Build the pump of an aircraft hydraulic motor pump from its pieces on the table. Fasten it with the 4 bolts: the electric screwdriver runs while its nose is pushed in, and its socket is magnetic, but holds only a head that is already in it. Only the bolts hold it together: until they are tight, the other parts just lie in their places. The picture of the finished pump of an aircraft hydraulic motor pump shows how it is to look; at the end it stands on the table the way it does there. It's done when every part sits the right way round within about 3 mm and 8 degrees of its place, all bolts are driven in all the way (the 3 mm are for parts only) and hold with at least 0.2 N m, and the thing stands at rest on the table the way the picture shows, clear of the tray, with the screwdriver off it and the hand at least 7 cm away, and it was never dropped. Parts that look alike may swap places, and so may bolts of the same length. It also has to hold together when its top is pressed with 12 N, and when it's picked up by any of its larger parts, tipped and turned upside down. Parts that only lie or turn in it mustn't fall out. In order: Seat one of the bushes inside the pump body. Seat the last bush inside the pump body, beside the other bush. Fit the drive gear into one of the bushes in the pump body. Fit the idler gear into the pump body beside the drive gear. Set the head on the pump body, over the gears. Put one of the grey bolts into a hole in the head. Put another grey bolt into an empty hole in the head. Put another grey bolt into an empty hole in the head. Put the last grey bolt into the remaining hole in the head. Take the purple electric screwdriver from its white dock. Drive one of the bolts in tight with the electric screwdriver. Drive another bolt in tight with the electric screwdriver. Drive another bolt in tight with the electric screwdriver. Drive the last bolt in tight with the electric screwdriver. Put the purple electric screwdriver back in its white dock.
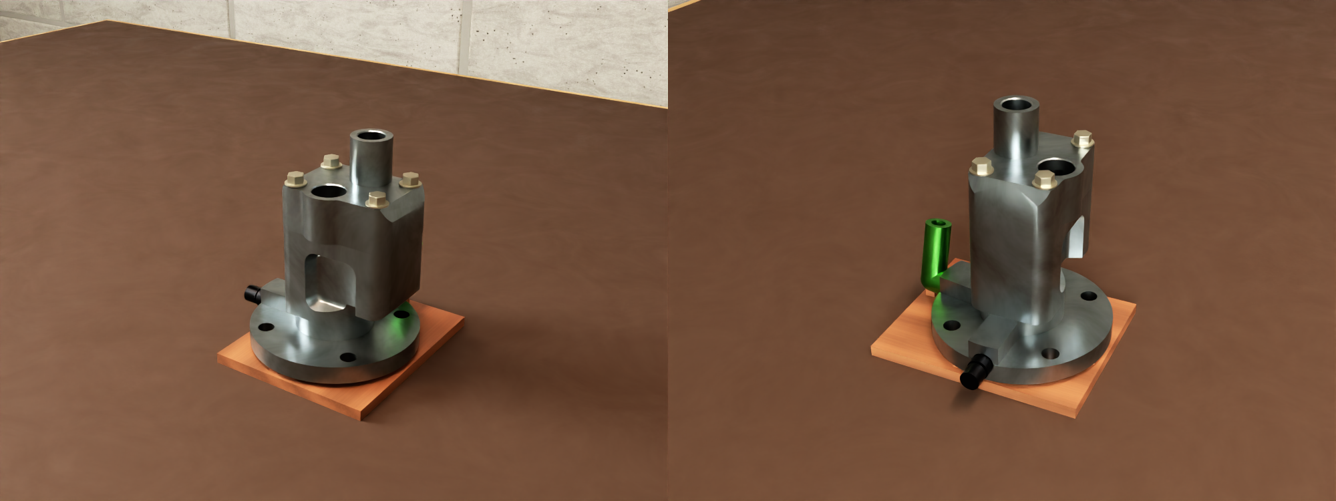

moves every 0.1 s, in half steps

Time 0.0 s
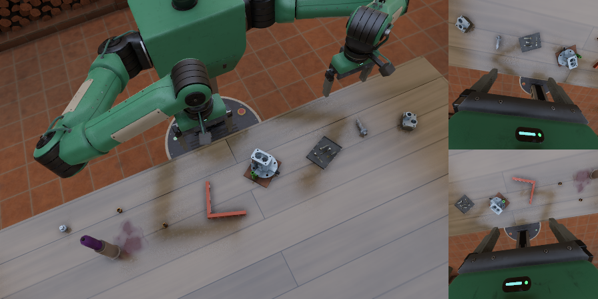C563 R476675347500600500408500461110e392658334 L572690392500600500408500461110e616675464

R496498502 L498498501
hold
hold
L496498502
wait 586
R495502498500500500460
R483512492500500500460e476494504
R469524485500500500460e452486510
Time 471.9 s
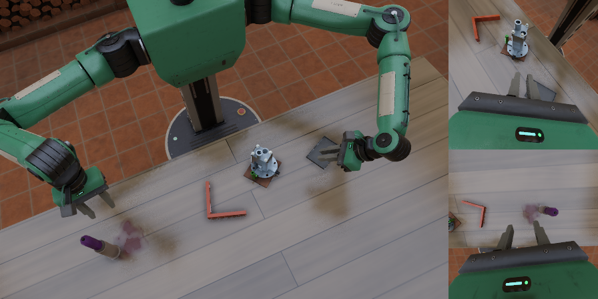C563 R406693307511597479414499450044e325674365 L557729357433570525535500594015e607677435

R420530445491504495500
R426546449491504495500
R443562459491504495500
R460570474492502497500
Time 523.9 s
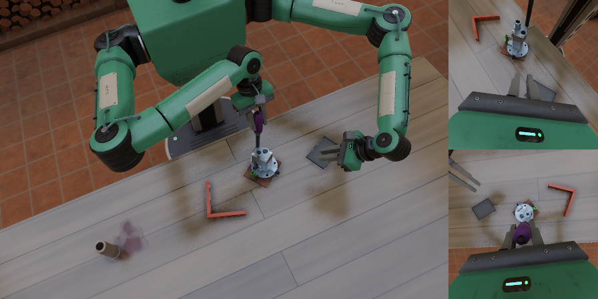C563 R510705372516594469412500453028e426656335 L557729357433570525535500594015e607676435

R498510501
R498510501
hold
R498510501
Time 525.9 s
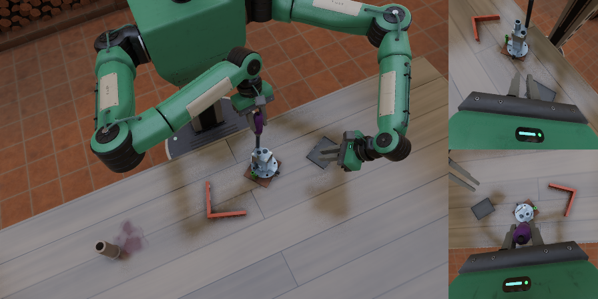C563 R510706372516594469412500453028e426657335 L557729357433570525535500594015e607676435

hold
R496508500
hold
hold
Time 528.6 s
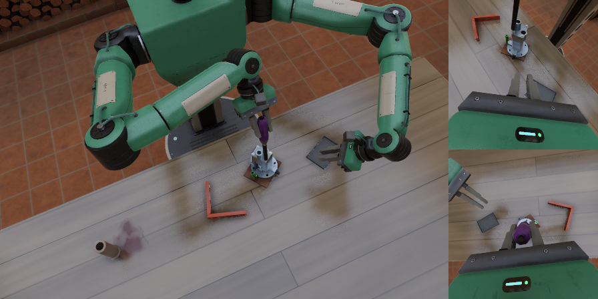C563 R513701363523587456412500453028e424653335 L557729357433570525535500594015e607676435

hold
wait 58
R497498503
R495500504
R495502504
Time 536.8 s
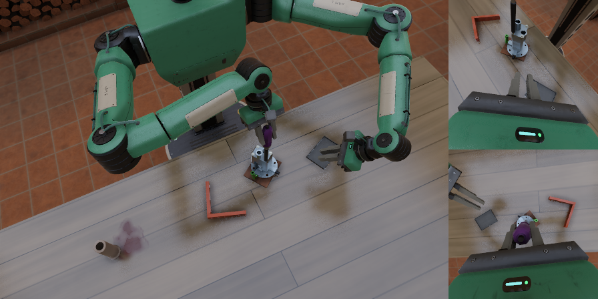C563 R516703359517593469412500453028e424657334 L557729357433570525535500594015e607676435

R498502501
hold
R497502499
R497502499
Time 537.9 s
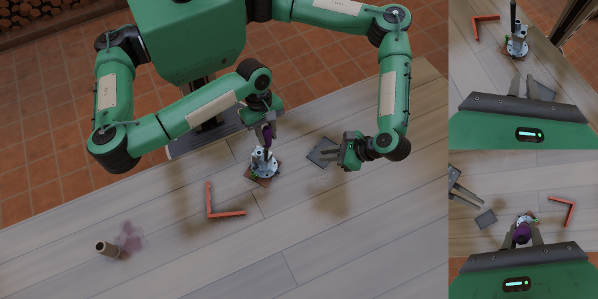C563 R516703358516594469412500453028e424657334 L557729357433570525535500594015e607676435

R496508502
R497510499
R497510499
R497510499
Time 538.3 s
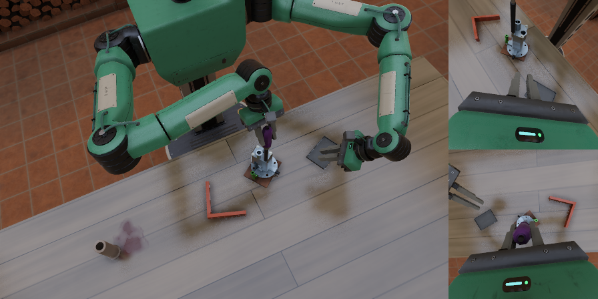C563 R516704358517594469412500453028e424657334 L557729357433570525535500594015e607676435

hold
R497508499
R498508501
hold
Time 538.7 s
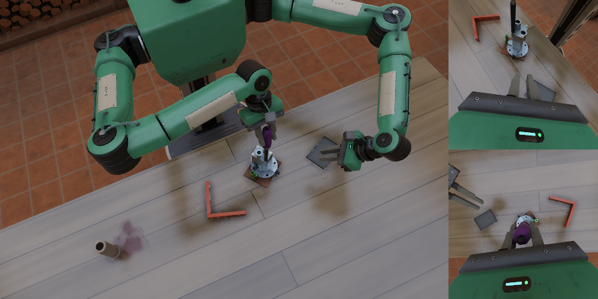C563 R516705358517594469412500453028e424658334 L557729357433570525535500594015e607676435

R498508501
R497508499
R497510499
hold
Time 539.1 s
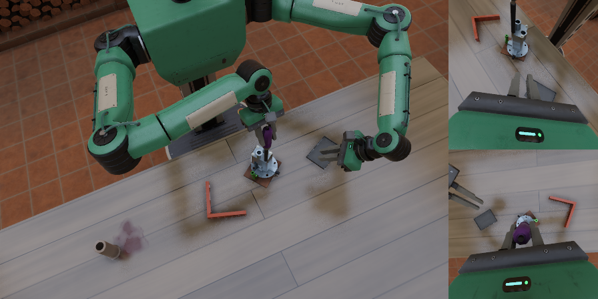C563 R516705358517594469412500453028e424658334 L557729357433570525535500594015e607676435

hold
hold
hold
R497508499
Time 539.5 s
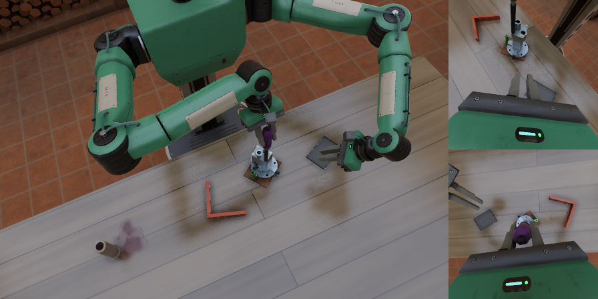C563 R516705358516594469412500453028e424658334 L557729357433570525535500594015e607676435

hold
R498510501
hold
hold
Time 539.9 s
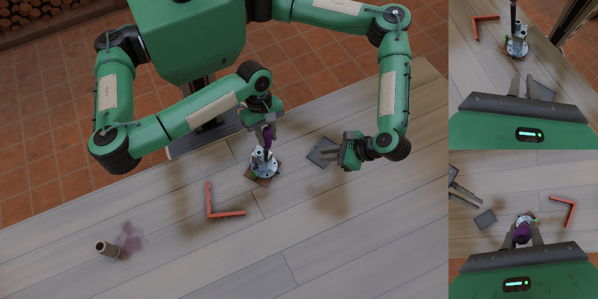C563 R516705359516594469412500453028e424658334 L557729357433570525535500594015e607676435

R497508499
hold
hold
R498508501
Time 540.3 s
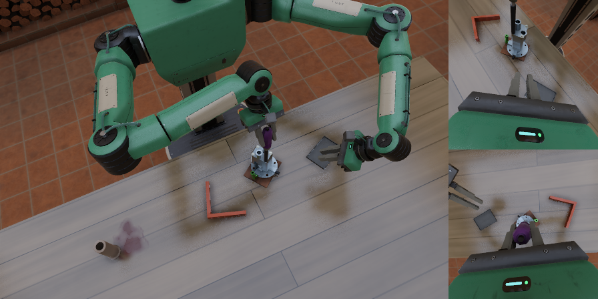C563 R516705358516594469412500453028e424658334 L557729357433570525535500594015e607676435

hold
hold
R497508499
hold
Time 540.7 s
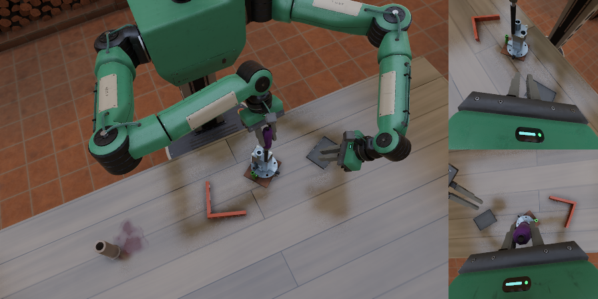C563 R516706358516594469412500453028e424658334 L557729357433570525535500594015e607676435

R497508499
R498510501
hold
hold
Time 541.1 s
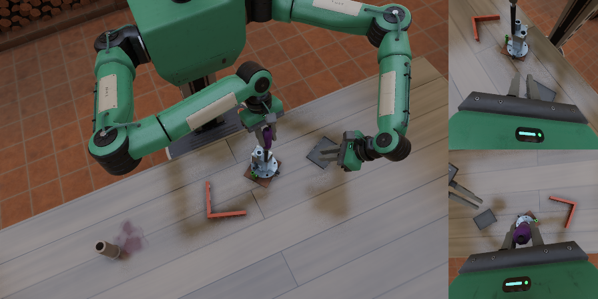C563 R516706358517594469412500453028e424658334 L557729357433570525535500594015e607676435

hold
hold
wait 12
R498506501
R498492501
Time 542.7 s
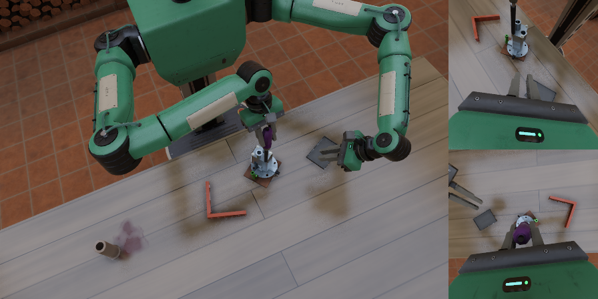C563 R516706358516594469412500453028e424658334 L557729357433570525535500594015e607676435

R497474497
R483452490
R463430481497502499500
R438430472499504498500
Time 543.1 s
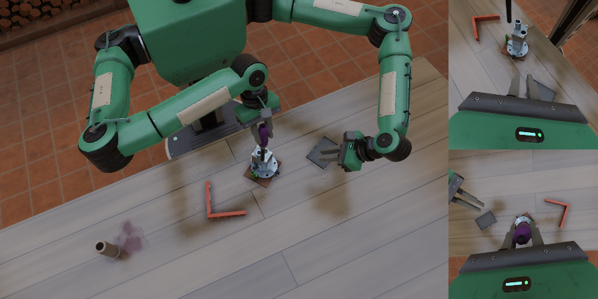C563 R511695355516593468411500454028e420654334 L557729357433570525535500594015e607676435

R419440463500506500500
R409456457501506502500
R407468456501506502500e403494498
R404476455500506500500
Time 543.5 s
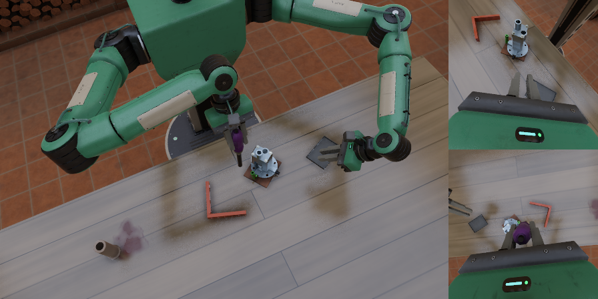C563 R493687346515594468409500458028e401651333 L557729357433570525535500594015e607676435

R401482453500508500500
R400488452500508500500
R403492453500508500500
R403494453500508500500
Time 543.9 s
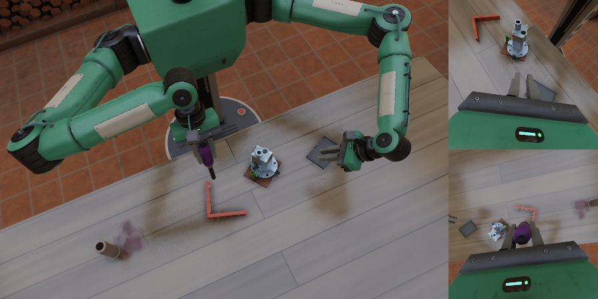C563 R475685337514594468407500462028e379654335 L557729357433570525535500594015e607676435

R404496455501508502500e408518525
R401496453500508500500
R399494452500510500500
R397496453500510500500
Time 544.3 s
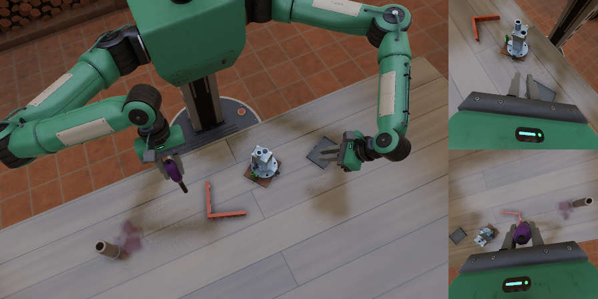C563 R451684325511594467405501469028e358658342 L557729357433570525535500594015e607676435

R400498456498508501500e420520541
R400498456498508501500
R400498456500508500500
R404498455500508500500
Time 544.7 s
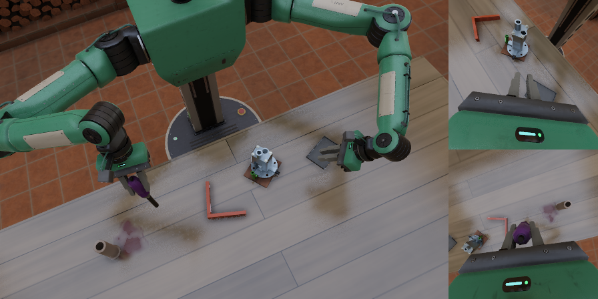C563 R430685315510594466403501474028e341663352 L557729357433570525535500594015e607676435

R408500453500508500500
R408504453500508500500
R406508454498508501500e455514541
R407510456498508501500
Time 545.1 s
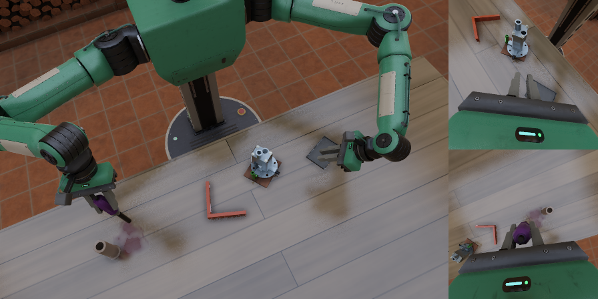C563 R410686304508594466402501480028e329668361 L557729357433570525535500594015e607675435

R407514457498508501500
R410522458500506500500
R412526458500506500500
R424538465500506500500
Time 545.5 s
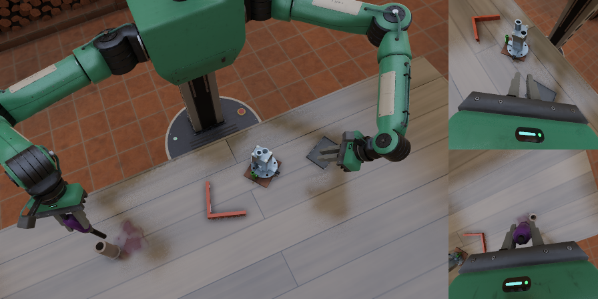C563 R393691296507594466401501484028e321671370 L557729357433570525535500594015e607675435

R439546474
R465544485498502501500
R484534494498502501500
R498518501
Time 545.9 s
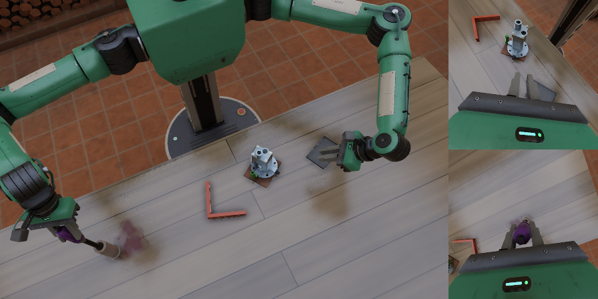C563 R384701291506593465401501486028e318673375 L557729357434570525535500594015e607675435

R503508501
hold
hold
hold
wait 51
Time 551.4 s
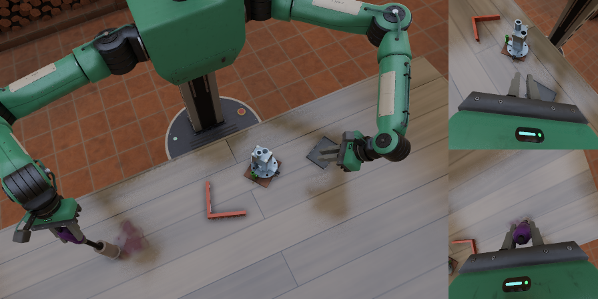C563 R384702291506593465401501486028e318674375 L557729357434570525535500594015e607675435

R500504504
R502518506
R502536506
R504548505
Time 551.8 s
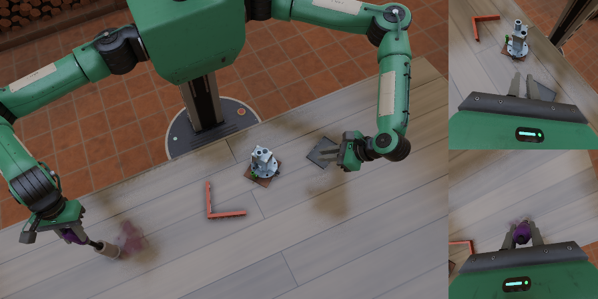C563 R385708291505594465401501486028e317674376 L557729357434570525535500594015e607675435

R504554505501500502500
R503556503
R503556503
R502556504
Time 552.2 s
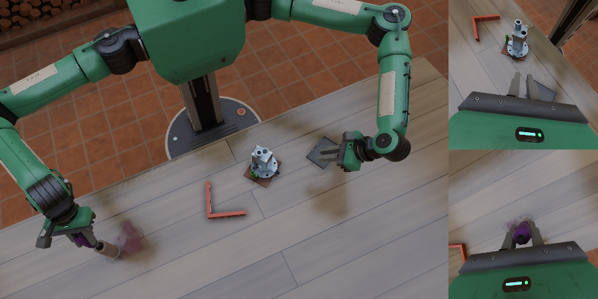C563 R385721291505594465401500486028e317676376 L557729357434570525535500594015e607675435

R502548506
R502534504
R501520502
R499510503
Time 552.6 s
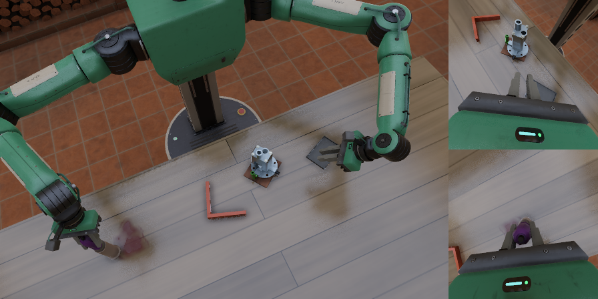C563 R385729291504594465401500486028e317677377 L557729357434570525535500594015e607675435

R500506504500500500516
hold
hold
hold
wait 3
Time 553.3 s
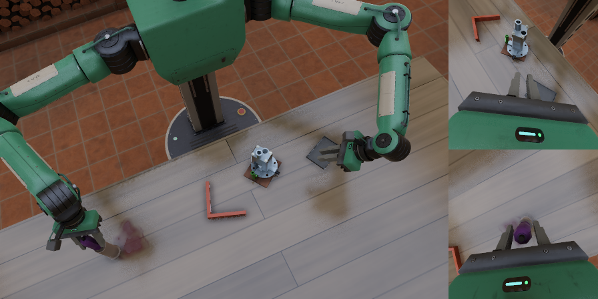C563 R385729292505594465401500486044e317677377 L557729357433570525535500594015e607675435

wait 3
R501494502
R499482503
R498466501
R497448499
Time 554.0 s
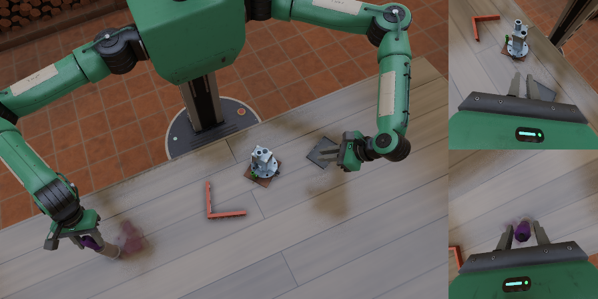C563 R385726292505594465401500486044e317677377 L557729357434570525535500594015e607675435

R499436498
R498430501
R499434503
R500448500
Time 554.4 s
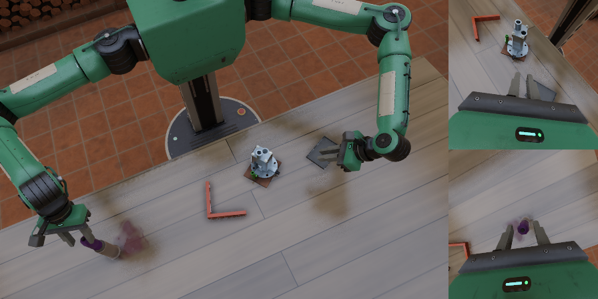C563 R385713291505594465401500486044e317676376 L557729357433570525535500594015e607675435

R504468500
R504484500
hold
R499498503
